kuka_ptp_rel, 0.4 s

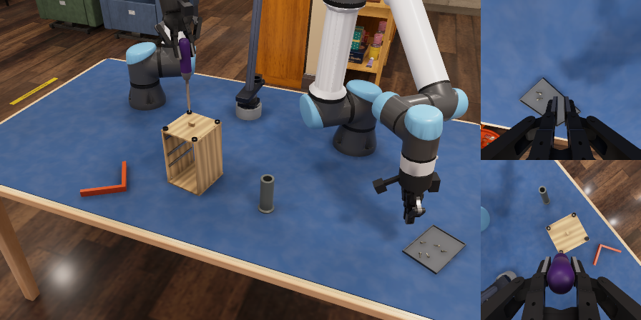R joints 29 -15 103 107 82 -21, 374 -53 395, 21 28 -94, 78 -62 -1, 31. L joints -39 5 126 133 97 70, 470 614 96, -4 11 -99, -95 -33 0, 10. Camera 1363 506 845, -75 -30 -59, -37 93 0

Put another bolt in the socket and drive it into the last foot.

R: GRIP(21.6)
L: PTP_REL {A1 -2.43, A2 7.33, A3 0.93, A4 10.71, A5 5.89, A6 -3.00}
